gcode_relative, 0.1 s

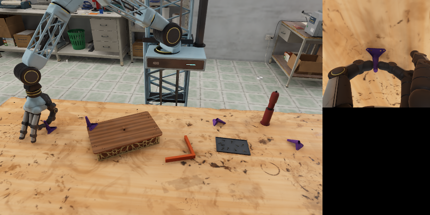R 572 -565 27, 0 0 -100, 95 -32 0, 9, tips 0 -19 157, 30 100 174, 0 13 160, -30 109 170. Camera 1359 60 702, -83 -6 -56, -8 100 2

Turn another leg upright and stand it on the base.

G91 G1 X0.0 Y0.0 Z2.2 A0.0 B0.0 C0.0 S0.0
